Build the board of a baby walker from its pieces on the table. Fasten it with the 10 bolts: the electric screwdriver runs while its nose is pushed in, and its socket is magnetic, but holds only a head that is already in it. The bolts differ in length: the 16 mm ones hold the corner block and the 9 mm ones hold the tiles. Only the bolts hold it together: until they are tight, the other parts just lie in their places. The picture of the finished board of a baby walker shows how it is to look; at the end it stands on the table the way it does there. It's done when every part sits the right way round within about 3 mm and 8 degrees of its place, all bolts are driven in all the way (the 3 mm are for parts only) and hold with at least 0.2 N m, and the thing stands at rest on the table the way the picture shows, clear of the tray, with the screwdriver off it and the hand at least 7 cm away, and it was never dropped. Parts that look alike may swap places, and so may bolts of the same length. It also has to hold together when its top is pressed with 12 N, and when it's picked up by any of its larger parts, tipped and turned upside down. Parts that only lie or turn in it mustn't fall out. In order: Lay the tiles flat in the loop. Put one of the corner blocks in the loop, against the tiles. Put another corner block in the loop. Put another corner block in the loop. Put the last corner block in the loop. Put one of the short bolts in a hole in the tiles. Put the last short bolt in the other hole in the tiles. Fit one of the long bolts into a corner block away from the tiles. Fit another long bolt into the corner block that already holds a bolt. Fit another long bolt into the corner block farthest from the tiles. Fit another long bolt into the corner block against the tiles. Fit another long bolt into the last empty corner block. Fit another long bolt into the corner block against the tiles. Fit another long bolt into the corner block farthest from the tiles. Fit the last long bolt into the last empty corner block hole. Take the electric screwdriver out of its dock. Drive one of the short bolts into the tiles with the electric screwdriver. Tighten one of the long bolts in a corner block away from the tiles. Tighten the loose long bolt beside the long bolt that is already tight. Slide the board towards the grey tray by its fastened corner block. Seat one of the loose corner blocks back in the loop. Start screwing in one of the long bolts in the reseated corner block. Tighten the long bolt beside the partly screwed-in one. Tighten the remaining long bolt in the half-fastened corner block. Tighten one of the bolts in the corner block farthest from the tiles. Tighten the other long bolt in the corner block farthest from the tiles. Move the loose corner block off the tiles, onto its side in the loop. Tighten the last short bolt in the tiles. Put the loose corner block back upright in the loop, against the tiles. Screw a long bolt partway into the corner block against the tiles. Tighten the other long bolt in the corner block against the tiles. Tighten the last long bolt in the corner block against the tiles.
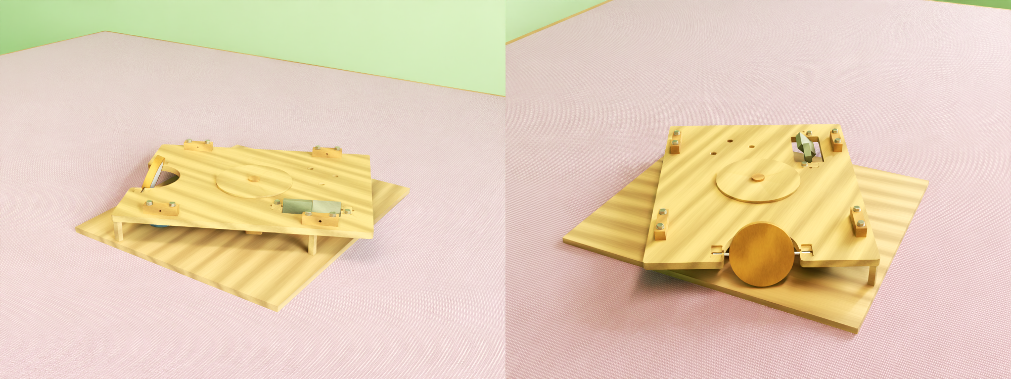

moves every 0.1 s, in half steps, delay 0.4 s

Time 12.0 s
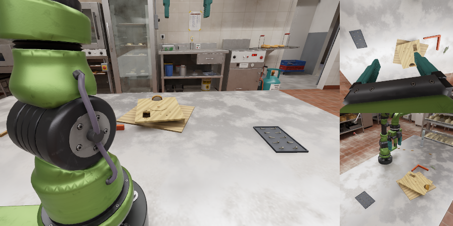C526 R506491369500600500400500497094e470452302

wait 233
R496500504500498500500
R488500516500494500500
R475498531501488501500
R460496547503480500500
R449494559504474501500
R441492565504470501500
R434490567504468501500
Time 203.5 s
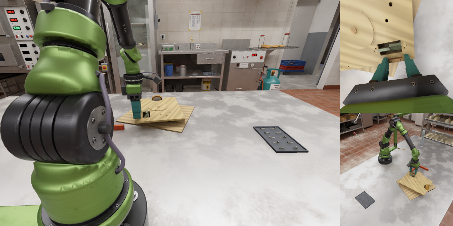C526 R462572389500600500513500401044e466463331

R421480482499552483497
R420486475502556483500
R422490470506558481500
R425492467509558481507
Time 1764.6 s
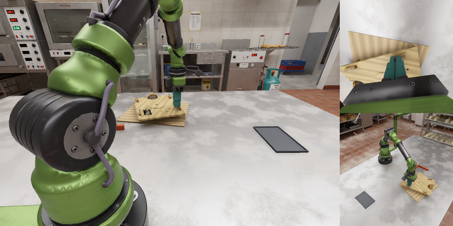C526 R502571407500600500511500401005e490475340

R504502501499578499500
R504502501500578500500
R504502501500576500500
R504502498500576500500
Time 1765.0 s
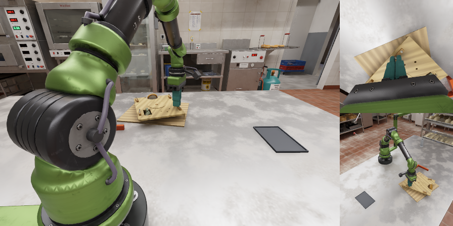C526 R502571408500600501455500411006e486475342

R504500498500578500500
R504500498497578500500
R504500498499578501500
R504500498500578500500
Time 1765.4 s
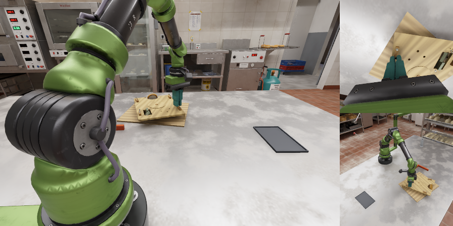C526 R503571409500600501414500449006e483476343

R504500498500578500500
R503500497500576500500
R503500497500576500500
R501500496500578500500
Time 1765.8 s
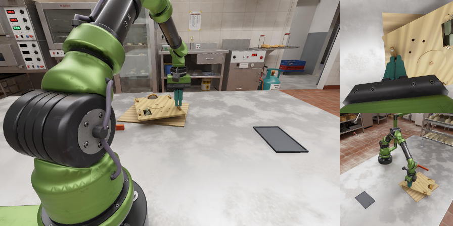C526 R504571409500600500400500504006e480476345

R501500496500578500500
R500500497499578501500
R500500497499578501500
R500500497500576500500
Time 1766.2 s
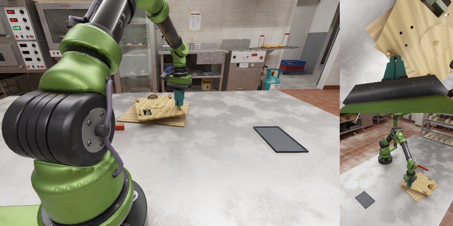C526 R505571409500600501418500557006e476476346

R498500496500576500500
R499500499500568500500
R499500499501552501514
R499500501501532501506
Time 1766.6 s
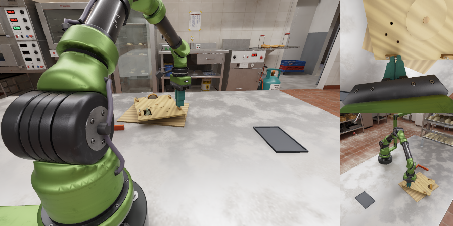C526 R505571408500600500463500593006e472477347

hold
hold
hold
R500500500501490499500
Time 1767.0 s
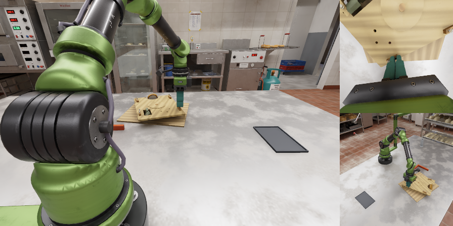C526 R505571407500600500511500599006e469478348

R500500500500474500500
R500500500500454500500
R502500504500436500500
R499500504500426500500
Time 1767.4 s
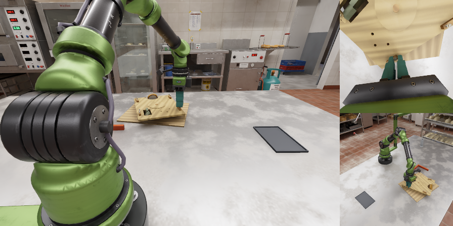C526 R505571407500600500517500599012e468478349

R499500504500422500500
R497500503500422500500
R499500501499422499500
R499500501499422499500
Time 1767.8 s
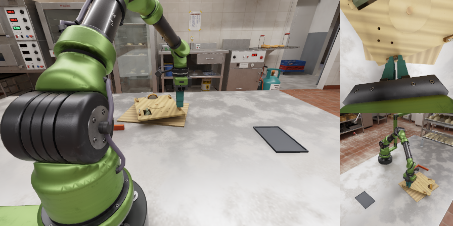C526 R505571408500600500485500599012e471477348

R497500503500422500500
R497498503500424500500
R497498503500424500500
R496500502500422500500
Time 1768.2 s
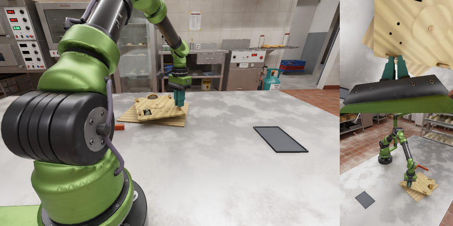C526 R505571408500600500434500575012e475477347

R496500499500422500500
R496500499500422500500
R496500499500424500500
R496500499500424500500
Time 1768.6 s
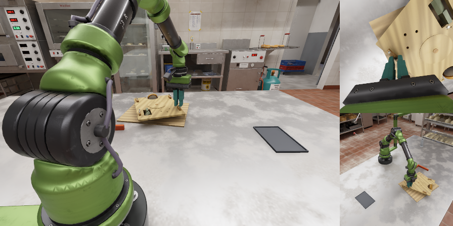C526 R504571409500600500404500527012e478476345

R496500499500422500500
R497500497500422500500
R497500497500422500500
R497500497500422500500
